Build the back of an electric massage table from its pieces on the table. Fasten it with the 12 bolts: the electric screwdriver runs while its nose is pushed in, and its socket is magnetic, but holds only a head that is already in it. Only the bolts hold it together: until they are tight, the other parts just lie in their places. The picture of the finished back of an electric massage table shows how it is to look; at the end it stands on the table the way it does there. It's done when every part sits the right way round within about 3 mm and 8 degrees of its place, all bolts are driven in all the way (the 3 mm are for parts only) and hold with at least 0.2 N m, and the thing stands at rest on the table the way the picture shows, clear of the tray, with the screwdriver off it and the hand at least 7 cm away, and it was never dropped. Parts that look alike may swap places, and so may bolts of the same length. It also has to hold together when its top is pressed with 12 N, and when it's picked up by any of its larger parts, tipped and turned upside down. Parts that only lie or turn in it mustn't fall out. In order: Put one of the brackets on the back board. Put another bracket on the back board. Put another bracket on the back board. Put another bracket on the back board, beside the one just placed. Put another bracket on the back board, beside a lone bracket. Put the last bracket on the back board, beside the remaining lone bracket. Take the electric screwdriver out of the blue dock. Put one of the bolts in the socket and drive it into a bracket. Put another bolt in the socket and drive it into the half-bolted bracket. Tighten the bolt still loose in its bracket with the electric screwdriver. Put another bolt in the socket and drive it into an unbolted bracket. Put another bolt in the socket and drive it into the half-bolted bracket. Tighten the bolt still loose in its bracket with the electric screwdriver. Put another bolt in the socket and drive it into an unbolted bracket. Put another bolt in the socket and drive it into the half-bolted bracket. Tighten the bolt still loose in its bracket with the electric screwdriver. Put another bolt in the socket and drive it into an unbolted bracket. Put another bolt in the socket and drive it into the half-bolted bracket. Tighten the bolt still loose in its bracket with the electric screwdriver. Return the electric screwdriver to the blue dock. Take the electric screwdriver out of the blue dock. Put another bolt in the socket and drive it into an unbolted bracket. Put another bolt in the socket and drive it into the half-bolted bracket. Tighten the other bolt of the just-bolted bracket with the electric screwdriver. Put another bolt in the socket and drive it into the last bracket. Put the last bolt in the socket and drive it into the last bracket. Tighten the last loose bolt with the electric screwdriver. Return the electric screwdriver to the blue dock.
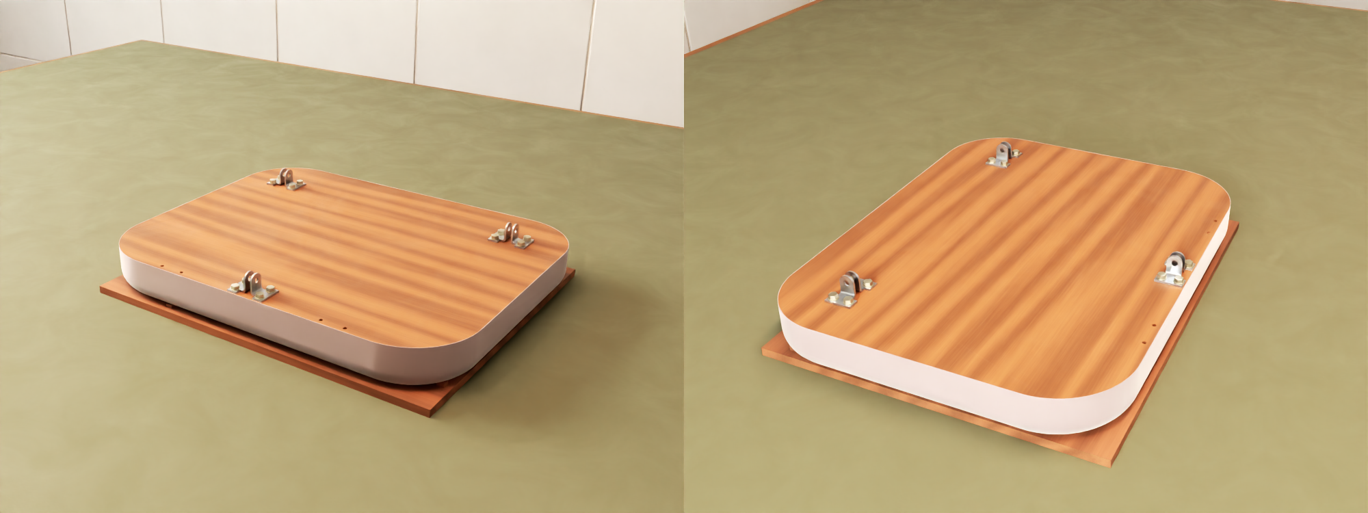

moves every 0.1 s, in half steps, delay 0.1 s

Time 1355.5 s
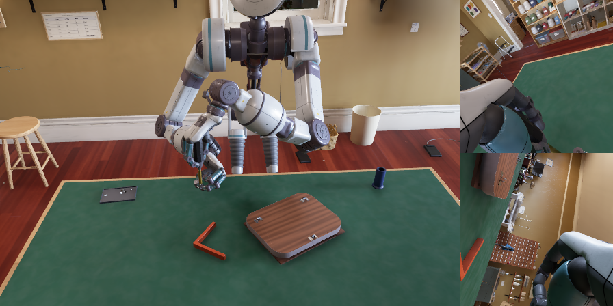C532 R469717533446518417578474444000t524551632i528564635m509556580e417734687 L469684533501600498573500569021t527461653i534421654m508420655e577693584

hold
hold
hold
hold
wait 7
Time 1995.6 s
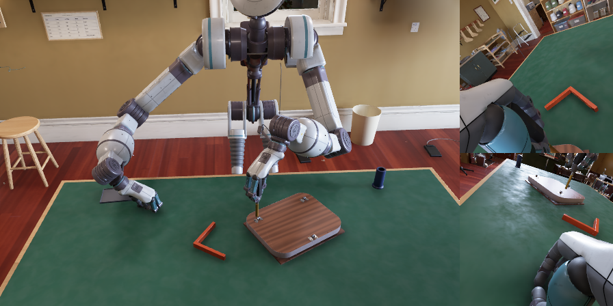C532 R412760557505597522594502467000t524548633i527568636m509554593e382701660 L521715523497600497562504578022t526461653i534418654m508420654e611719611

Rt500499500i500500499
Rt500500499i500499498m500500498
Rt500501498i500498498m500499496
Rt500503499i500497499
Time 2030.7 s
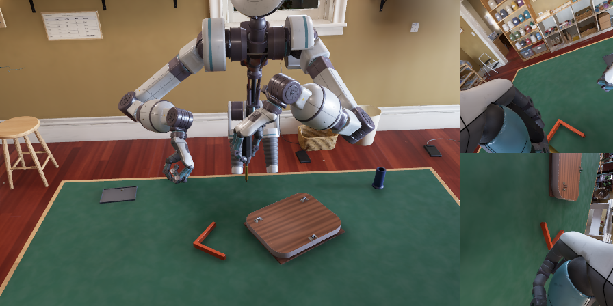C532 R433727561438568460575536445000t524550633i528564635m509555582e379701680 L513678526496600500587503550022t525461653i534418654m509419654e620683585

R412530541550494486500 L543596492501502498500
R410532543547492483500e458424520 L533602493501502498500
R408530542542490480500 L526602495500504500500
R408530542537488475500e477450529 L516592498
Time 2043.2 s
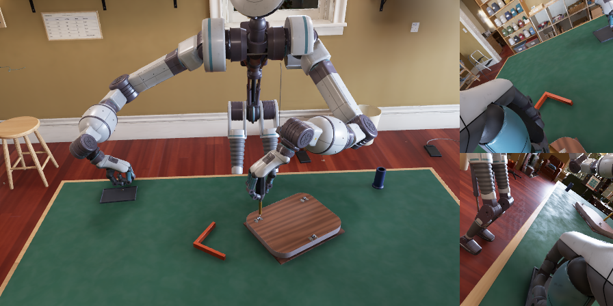C532 R378754590502600500600498502000t524550633i528564635m509555582e369683692 L524715524497600501588502547022t525461653i534418654m509419654e631700602

hold
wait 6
Rt500502499i500499500 Lt499475491
R498502501t500503498i500498499m500500501 L502500501
R498504501t501503498 L502502501
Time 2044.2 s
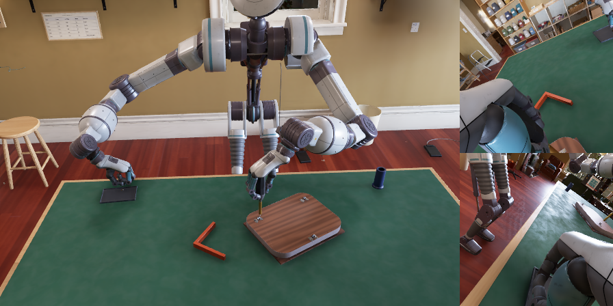C532 R378754590502600500600498502000t524550633i528564635m509555582e369683692 L524715524497600501588502547022t526461653i534418654m509419654e631700602

R498508501 L505506503
R498512501 L505510505
R498514501t501504498m500500499 L505514505
R498512501 L505514503
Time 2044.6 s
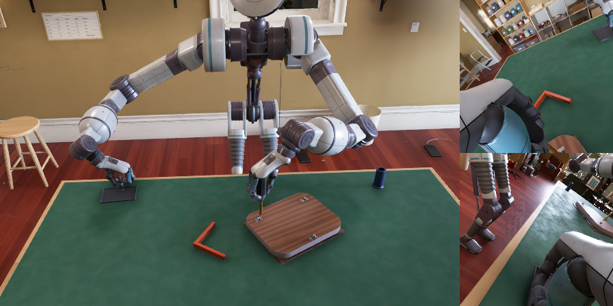C532 R378756590502600500600498502000t524550633i528564635m509555583e369684692 L525717525497600501588502547022t525461653i534418654m509419654e632701603

R498510501 L505512503
L502510501
R501504502 L501506502
hold
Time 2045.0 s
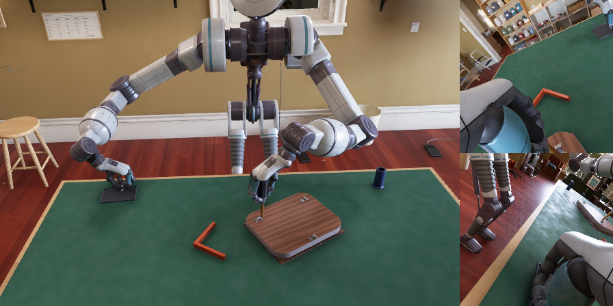C532 R377758590502600500600498502000t524550633i528564635m509555582e369684692 L526720525497600500588502547022t525461653i534418654m509419654e632702604

R500500500
R499500498
R498500494
R500500492
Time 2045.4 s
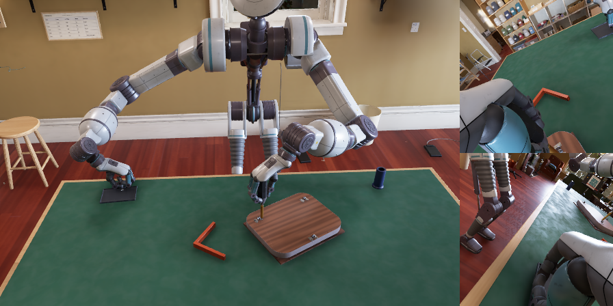C532 R377758590502600500600498502000t524550633i528564635m509555582e369685691 L526720525497600500588502547022t525461653i534418654m509419654e632702604

R499500490
R499500490
R499500490
R501500489
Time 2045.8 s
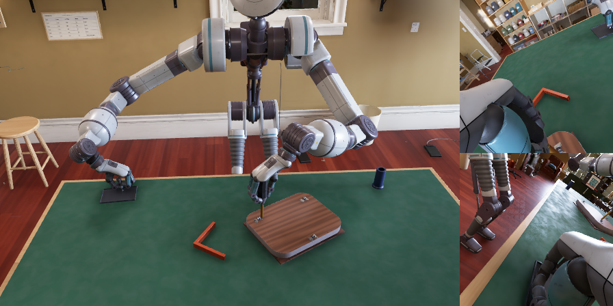C532 R377758588502600500600498502000t524550633i528564635m509555582e369685690 L526720525497600500588502547022t525461653i534418654m509419654e632702604

R501500487
R499498488
R499494490
R499490490
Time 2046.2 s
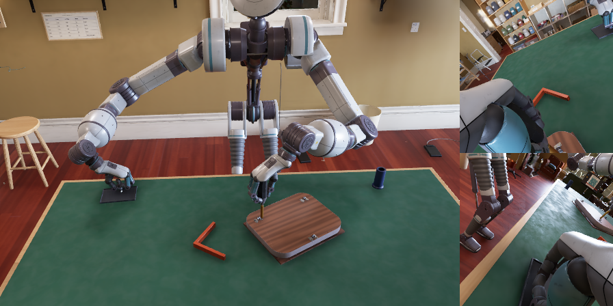C532 R377758586502600500600498502000t524550633i528564635m509555582e369685687 L526720525497600500588502547022t525461653i534418654m509419654e632702604

R498484486t500501499i500500499m500500502
R495478481t500496499i499506500m500499506
R492478477502500501500t500492501i499510501m500500505
R491480475t500492501i499510501m500500503
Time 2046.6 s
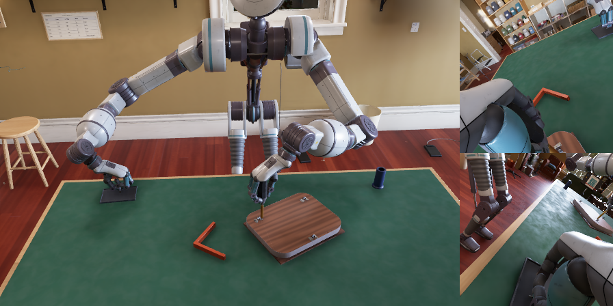C532 R377754582502600500600498502000t524548632i528567634m509554586e369684683 L526720525497600500588502547022t525461653i534418654m509419654e632702604

R492486479m500500503
R494492485m500500506
R496498493500502500500
hold
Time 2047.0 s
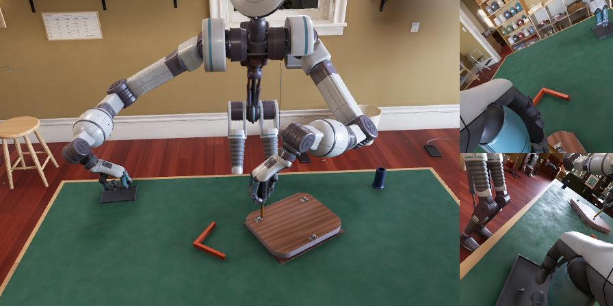C532 R375752579502600501600498502002t524542634i527575635m509554590e369684680 L526720525497600501588502547022t525461653i534418654m509419654e632702604

hold
hold
Re527546499 Le486516508
hold
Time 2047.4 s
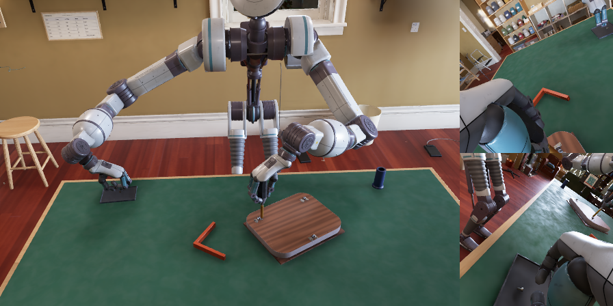C532 R375752578501600501600499501003t524541634i527575635m509555593e369684680 L526720525497600500588502547022t525461653i534418654m509419654e632702604

hold
hold
hold
hold
L500498500
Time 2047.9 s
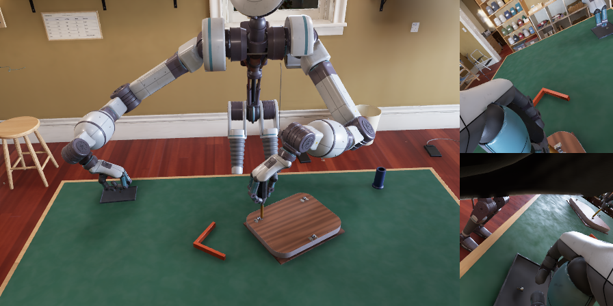C532 R375752578502600501600498501003t524541634i527575635m509555593e372690679 L526720525497600501588502547022t525461653i534418654m509419654e631704605

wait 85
R501500502
R501502504
R500506508500498500500
R502510514 L500500500
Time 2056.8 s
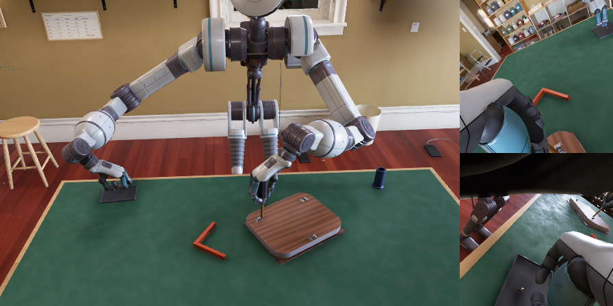C532 R375752579502600501600498502003t524541634i527575635m509555593e372690680 L526720525497600501588502547022t525461653i534418654m509419654e630704605

R502514516
R500518516502498499500 L501500502
R500520515 L501500502
R499520513
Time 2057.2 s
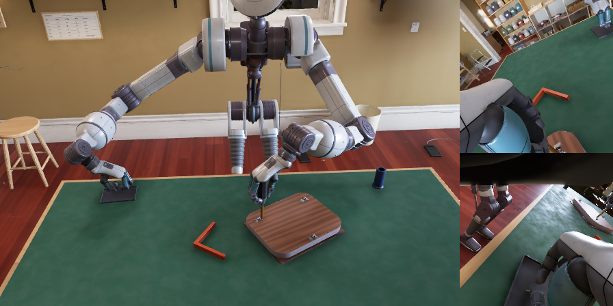C532 R375756582502600502600498503003t524541634i527575635m509555593e372690682 L526721525497600500588502547022t525461653i534418654m509419654e631704606

R500518508 L500500500
R501514504
R500512500 L499500498
R500508500t500502500i500499500
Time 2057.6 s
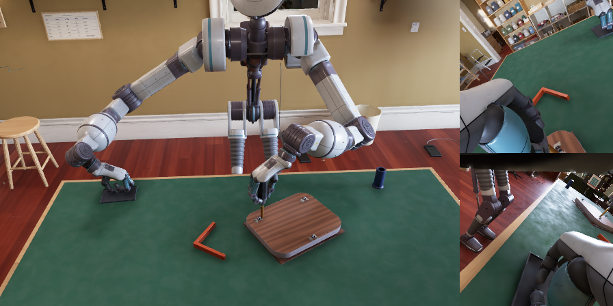C532 R375759583502600502600498503003t524542633i527575635m509555593e373692683 L526721525497600500588502547022t525461653i534418654m509419654e631705606

Rt500506500i500496500
L499498498
Ri500496501 L499500498
Rt500503500i500496501
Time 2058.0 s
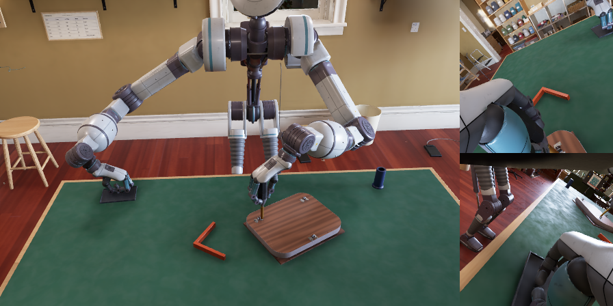C532 R375759583502600502600498503000t524547633i527571635m509555593e373692683 L526721525497600500588502547022t525461653i534418654m509419654e630705606

Rt500503500i500496501
Rt500499500i500501500
Rt500501499i500499499m500500499 L498500501
Rt501502498i501498498m500499496
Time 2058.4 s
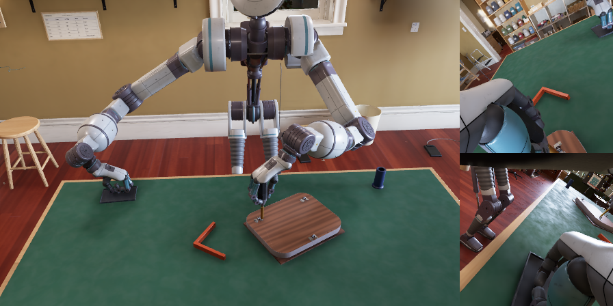C532 R375759583502600502600498503000t524548633i527569635m509555593e373692683 L526721525497600500588502547022t525461653i534418654m509419654e630705606

hold
Rm500500496
Rm500500496
Rm500500496
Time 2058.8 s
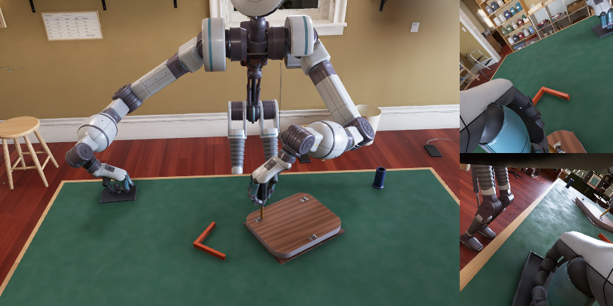C532 R375759583502600502600498503000t524548632i528569634m509554587e373692683 L526722525497600501588502547022t525461653i534418654m509419654e630705606

Rm500500497e512518497 Le493510504
Rm500501498
R500502500499500498500t500502499i500497499m500501498 L500498500
Rt500503499m500501498
